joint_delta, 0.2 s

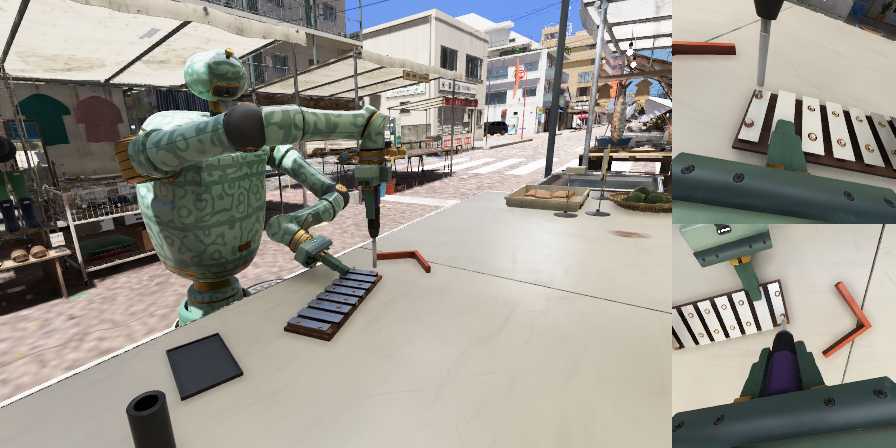R joints 114 2 -99 63 137 -105 92, 581 8 181, 0 1 -100, 0 100 1, 29. L joints 70 7 -99 104 35 -121 -39, 511 -34 33, 88 0 -47, 0 -100 1, 0. Torso joints 224. Base. Camera 874 -787 374, -43 87 -25, 90 44 -5

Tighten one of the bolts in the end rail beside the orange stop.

R500498501495502498498490 L500501496490509518495500 B500500500
